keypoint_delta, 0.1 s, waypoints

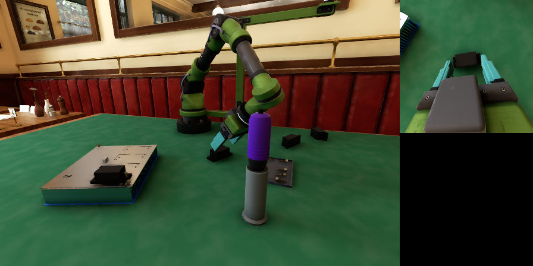R 70 225 582, -40 75 53, 79 -1 61, 68. Camera 283, -1 31 95, 100 4 0

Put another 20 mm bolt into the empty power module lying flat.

R491473526572539482502533439
